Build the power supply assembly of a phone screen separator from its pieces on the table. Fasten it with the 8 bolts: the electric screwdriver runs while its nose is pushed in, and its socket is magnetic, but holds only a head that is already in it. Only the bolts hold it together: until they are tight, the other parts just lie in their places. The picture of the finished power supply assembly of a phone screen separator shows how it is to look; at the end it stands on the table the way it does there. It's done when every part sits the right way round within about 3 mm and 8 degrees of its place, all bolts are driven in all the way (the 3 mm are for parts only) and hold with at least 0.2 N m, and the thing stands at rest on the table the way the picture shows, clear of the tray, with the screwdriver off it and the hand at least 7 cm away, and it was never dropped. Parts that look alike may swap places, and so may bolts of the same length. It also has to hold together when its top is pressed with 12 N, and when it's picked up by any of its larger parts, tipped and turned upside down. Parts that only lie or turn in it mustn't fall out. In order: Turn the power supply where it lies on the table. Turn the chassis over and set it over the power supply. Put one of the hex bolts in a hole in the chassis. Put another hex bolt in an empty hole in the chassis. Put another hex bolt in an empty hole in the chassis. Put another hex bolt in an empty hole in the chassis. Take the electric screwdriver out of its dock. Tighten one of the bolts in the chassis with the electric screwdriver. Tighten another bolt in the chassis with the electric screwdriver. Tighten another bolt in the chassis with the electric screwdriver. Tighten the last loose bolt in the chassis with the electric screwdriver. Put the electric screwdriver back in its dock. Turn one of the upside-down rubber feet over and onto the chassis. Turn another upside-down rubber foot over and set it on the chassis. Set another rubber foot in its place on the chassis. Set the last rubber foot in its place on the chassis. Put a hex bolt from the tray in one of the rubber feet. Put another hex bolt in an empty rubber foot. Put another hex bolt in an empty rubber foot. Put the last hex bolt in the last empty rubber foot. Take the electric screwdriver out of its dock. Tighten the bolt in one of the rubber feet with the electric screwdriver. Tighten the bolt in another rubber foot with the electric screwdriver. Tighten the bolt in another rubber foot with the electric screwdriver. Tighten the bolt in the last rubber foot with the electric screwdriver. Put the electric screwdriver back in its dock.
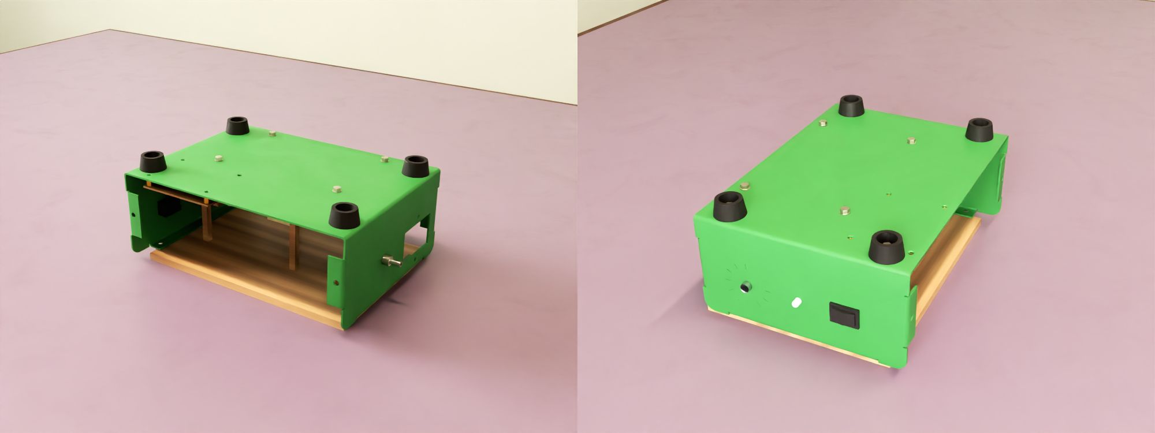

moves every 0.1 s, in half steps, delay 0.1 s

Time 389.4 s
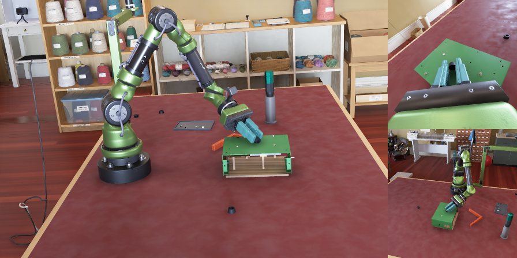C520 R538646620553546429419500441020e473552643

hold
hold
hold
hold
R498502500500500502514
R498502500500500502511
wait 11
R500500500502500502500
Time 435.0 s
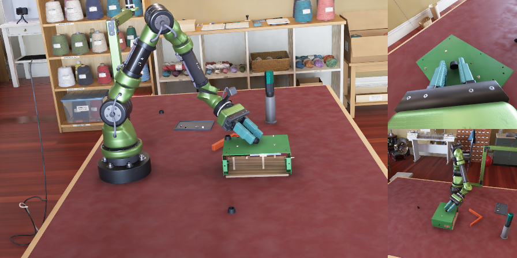C520 R538646621560554442431500428031e471550629

R501500496537500538500
R502500498542500541500e468488459
R504500499544500543500
R505502497542500543500
R502504500542498543500
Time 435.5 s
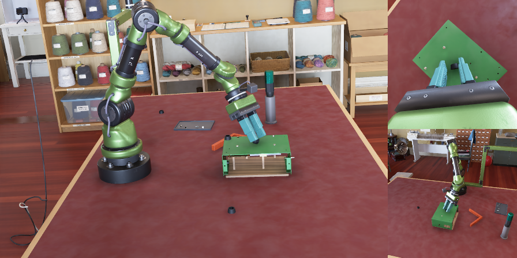C520 R539646620534588467431500428031e462546619

R502504500544498543500
R502506500544498543500
R500508500542500541500
R500508500537500538500
R500506500530498531500
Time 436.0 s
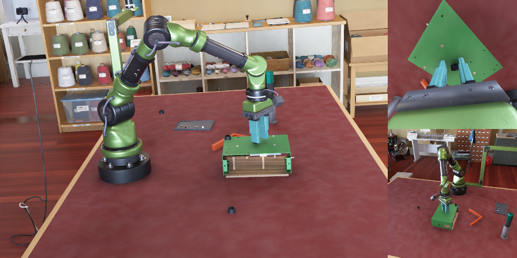C520 R539647619497600504430501428031e471556603

R500504502521498521500
R500502500512500512500
hold
hold
hold
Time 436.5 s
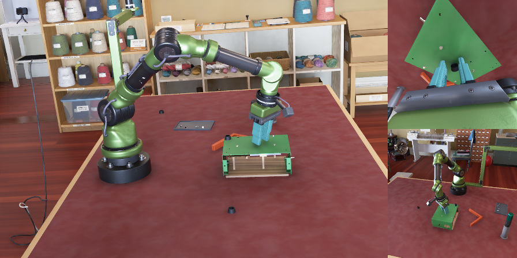C520 R539648619483597517431501428031e478564598

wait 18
R498502502
hold
R500504500e501504494
R500504500
R500504500
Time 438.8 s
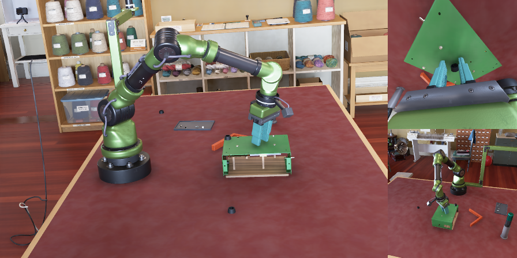C520 R539648619484597517431501428031e478564597

R500504502
hold
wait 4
R500500500500500500469
hold
hold
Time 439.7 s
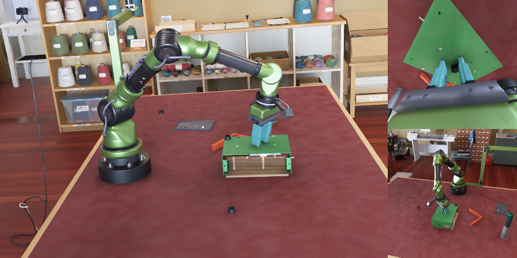C520 R539649619483597517431501428031e478564597

hold
hold
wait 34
R498494500
R498488500500502502500
R492484499499508506500
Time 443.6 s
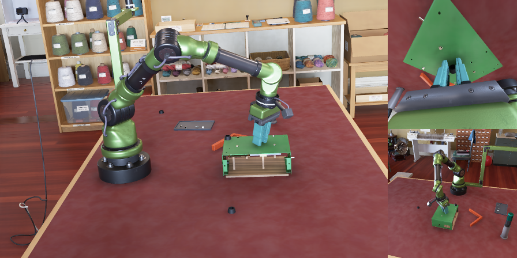C520 R539649619483597517431501428019e478564597

R484484496500516512500
R473488494501528518500
R463492492500538526500
R457496491497544532500
R457500491497546534500
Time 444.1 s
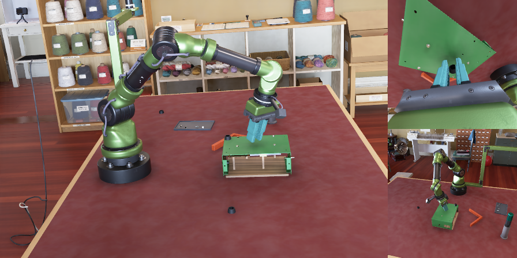C520 R533645618474594521419491443019e476563597

R457500493497546536500
R456498497497546536500
R456496499497546536500
R456494499496546538500
R460492500494546538500
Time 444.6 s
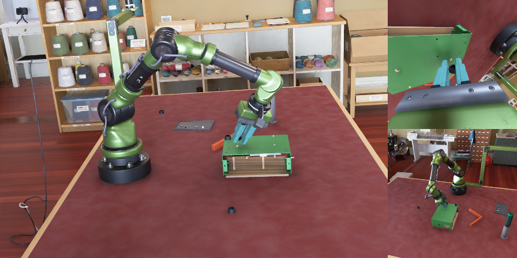C520 R522645617457584533410461482019e476563597

R465492501494546538500
R468492499492544539500
R469494501492542539500
R473492504492542539500
R477490505494542540500
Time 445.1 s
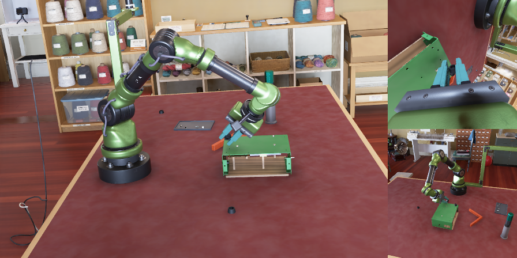C520 R513643616448571547426434517019e476564595

R479490503494542542500
R482490501494540542500
R484490502493540543500
R486492502493540543500
R490492502493538543500
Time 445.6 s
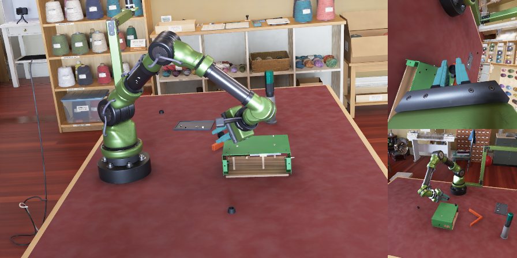C520 R507640617446552566473415545019e476565594

R493492503493538543500
R496490501493536545500
R496492499495536546500
R498494498495536546500
R501494496497536546500
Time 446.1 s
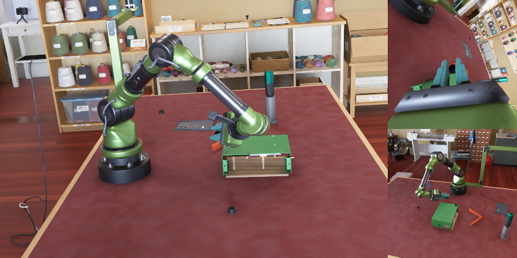C520 R505638618454536581525418551019e477567592

R505494495497536546500
R507498491499536546500
R510500489499534546500
R512500490501534549500
R514500488503534549500
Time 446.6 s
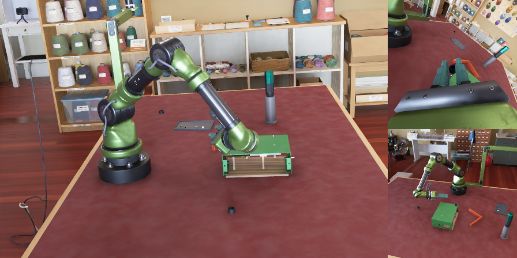C520 R506637616470522593572441536019e478569591

R515502484503534547500
R515504482505534547500
R517506480505534547500
R517514478506530541500
R515520480507524535500
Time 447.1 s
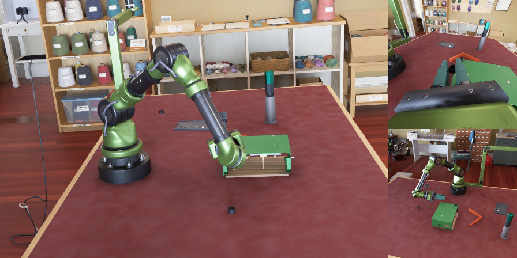C520 R510638612494510599598479508019e480571590

R510526485504516525500
R507528491502510514500
R505524497
R500516500
R500508500
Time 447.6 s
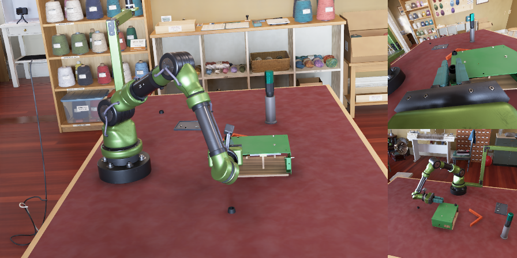C520 R513644608506507600600499494019e483577589

hold
hold
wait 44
R502502502496500501500
R502504502494500501500
R502504502492500501500
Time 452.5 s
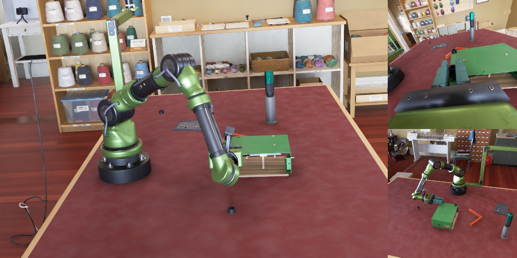C520 R513645609506508599600499494019e484577589

R500504502492500501500
R499504504
R500504502498500500500
hold
hold
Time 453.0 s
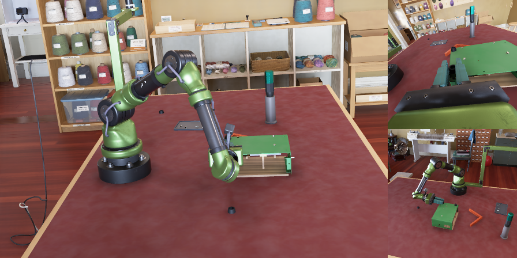C520 R513646609506513599600499494019e485576592

hold
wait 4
R500500500498500500514
R500500500498500500508
hold
hold
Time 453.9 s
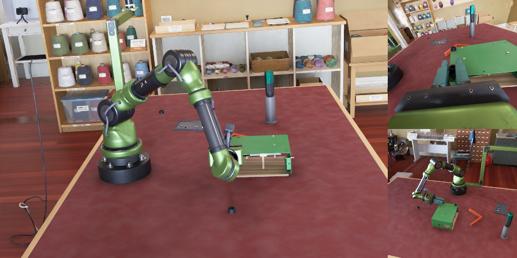C520 R513646609506514599600499494019e485576592

hold
hold
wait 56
R500496500
R500488500
R499476496
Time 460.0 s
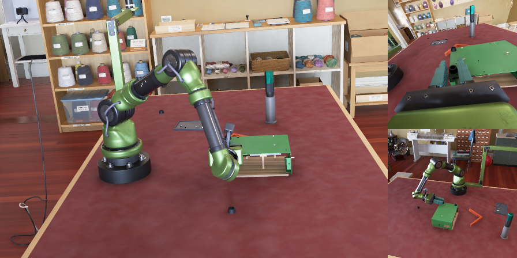C520 R513646609506514599600499494027e485576592

R498470488496498499504
R493470477486494498500
R489476468477490494500
R484492457465484493500
R482508445457478491500
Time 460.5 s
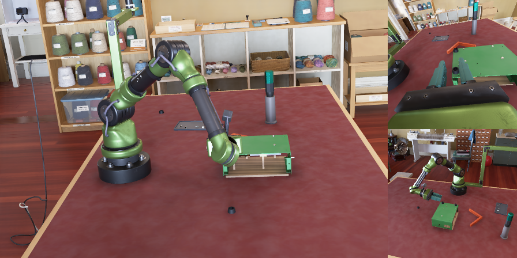C520 R511639604502526596600496499031e481569594

R483522437451476490500
R487532429449478488500e509492524
R490536422447478488500
R495540412447478490500
R500540405447480492500
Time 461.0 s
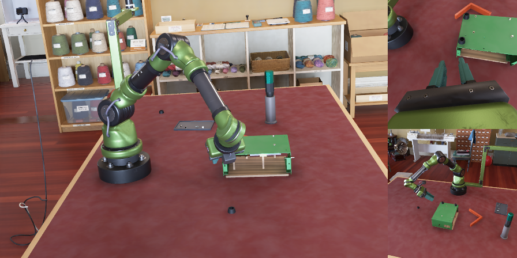C520 R508646585489567573597491523031e481566599

R505542404449480490500
R509542402451482490500
R512542409455484491500
R511538429464488495500
R509534453474492496500
